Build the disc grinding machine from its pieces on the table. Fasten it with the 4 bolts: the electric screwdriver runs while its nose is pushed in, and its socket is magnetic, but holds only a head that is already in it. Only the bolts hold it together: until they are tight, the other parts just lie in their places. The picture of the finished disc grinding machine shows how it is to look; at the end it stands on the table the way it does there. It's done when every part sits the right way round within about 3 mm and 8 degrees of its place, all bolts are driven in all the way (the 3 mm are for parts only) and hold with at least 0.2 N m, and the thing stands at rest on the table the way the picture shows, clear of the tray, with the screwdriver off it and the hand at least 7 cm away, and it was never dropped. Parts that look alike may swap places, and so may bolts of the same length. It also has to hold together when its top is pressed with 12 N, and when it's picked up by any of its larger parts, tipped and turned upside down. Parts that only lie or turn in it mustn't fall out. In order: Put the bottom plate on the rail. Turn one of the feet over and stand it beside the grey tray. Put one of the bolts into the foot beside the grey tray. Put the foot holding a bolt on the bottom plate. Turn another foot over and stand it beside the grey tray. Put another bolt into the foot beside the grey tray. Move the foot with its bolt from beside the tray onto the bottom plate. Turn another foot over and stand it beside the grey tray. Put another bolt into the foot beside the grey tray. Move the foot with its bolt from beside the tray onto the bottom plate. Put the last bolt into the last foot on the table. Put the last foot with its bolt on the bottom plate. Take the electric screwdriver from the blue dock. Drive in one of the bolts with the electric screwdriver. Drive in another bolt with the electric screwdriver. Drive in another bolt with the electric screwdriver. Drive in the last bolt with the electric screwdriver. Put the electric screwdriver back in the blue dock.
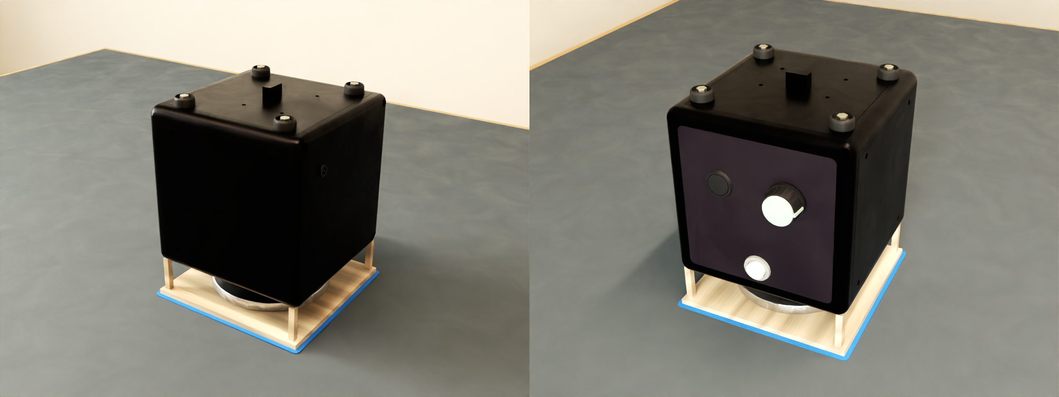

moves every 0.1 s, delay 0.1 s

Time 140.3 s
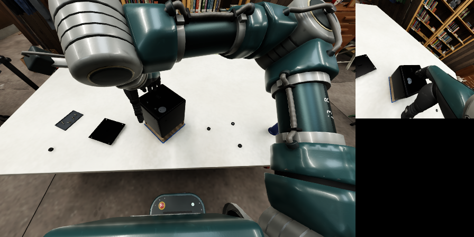C554 R476562313500600500497500600096t515488623i521606624m504606625r487607622l472604602e555522316 E498554

R499500499
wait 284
R499498499
R499494499
R499489499e500489500
R499483499e500482501
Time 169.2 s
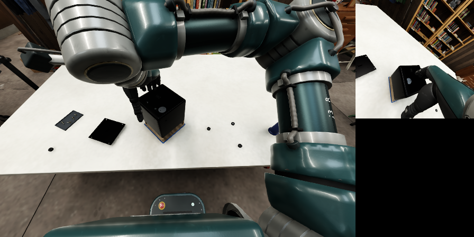C554 R476561313500600500497500600096t515488623i521606624m504606625r487607622l472604602e555522316 E498554

R499478499e500476501
R499474498e500474501
R499470498e500470501
R499466499e500467501
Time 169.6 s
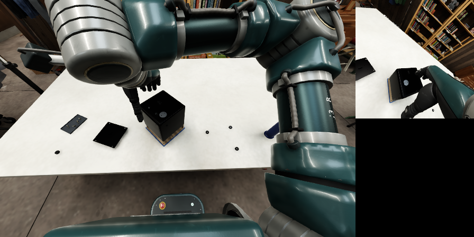C554 R476561313500600500497500600096t515488623i521606624m504606625r487607622l472604602e555521316 E498554

R499464499e500464502
R499463499e500462504
R499464499e499461506
R499465499e499461508
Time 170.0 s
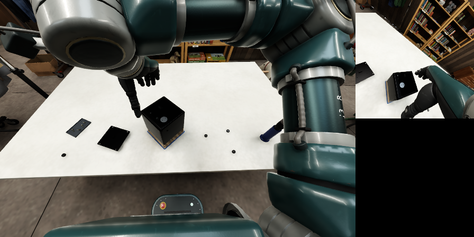C554 R476555313500600500497500600096t515488623i521606624m504606625r487607622l472604602e555519314 E498554

R499467499e499462510
R499470499e499463512
R500474499e498466513
R500478499e498471514
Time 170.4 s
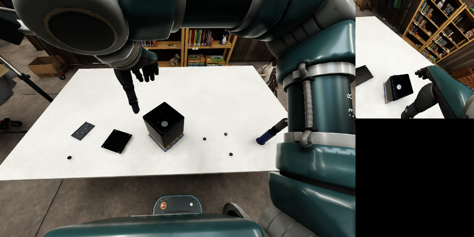C554 R476552313500600500497500600096t515488623i521606624m504606625r487607622l472604602e555515313 E498554

R499484499e498476515
R499490499e498482514
Re498489513
Re498494510
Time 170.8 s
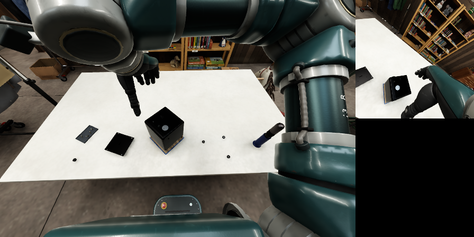C554 R476555313500600500497500600096t515488623i521606624m504606625r487607622l472604602e555517314 E498554

hold
hold
hold
hold
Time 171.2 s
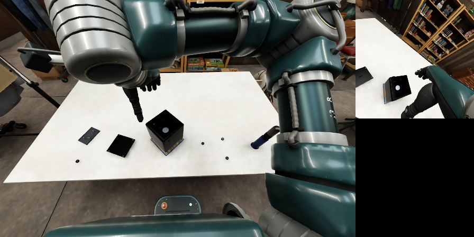C554 R476561313500600500497500600096t515488623i521606624m504606625r487607622l472604602e555521316 E498554

hold
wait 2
Ri498500500m500487500r500495501
Ri496500500m500461491r500472499l501485506
Ri495500500m501443468r501440477l505454502
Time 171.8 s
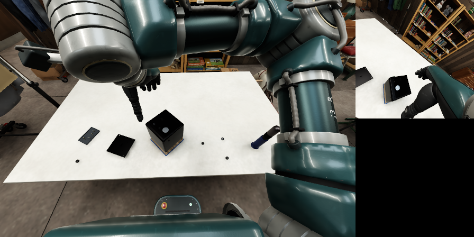C554 R476560313500600500497500600096t515488623i520606624m504599625r487604622l472604602e555521316 E498554

Rm502453453r502441452l507436478
Ri498500500m502476459r504465447l506452454
Rm501494478r502491466l504479458
Rl501499476
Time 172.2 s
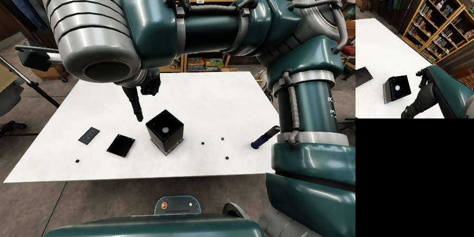C554 R476560313500600500497500600071t515488623i516604624m506544578r490540573l478537574e555521316 E498554

hold
Rr500500499
hold
Rt500503501i500497501
Rt500509501i499492501
Rt500511501i499489501
